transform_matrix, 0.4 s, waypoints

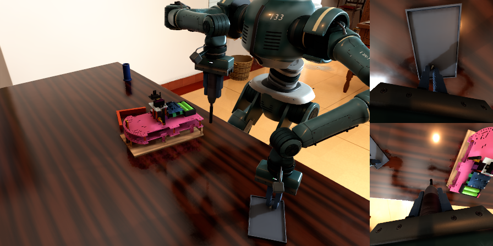R 431 81 243, 0 0 -100, 34 -94 0, 31. L 462 382 16, 0 0 -100, 34 -94 0, 10. Base. Camera 1024 696 634, -53 -68 -51, -79 62 0
right matrix: 0.939 0.343 0.004 0.431 0.343 -0.939 0.004 0.081 0.005 -0.002 -1.000 0.243; gripper: 0.031
left matrix: 0.939 0.344 -0.003 0.462 0.344 -0.939 -0.003 0.382 -0.004 0.001 -1.000 0.016; gripper: 0.010
base: 0.000 0.000 0.000

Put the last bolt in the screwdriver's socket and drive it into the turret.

right matrix: 0.939 0.343 0.005 0.431 0.343 -0.939 0.004 0.081 0.006 -0.002 -1.000 0.244; gripper: 0.000
left matrix: 0.939 0.343 -0.002 0.462 0.343 -0.939 -0.003 0.382 -0.002 0.002 -1.000 0.015; gripper: 0.000
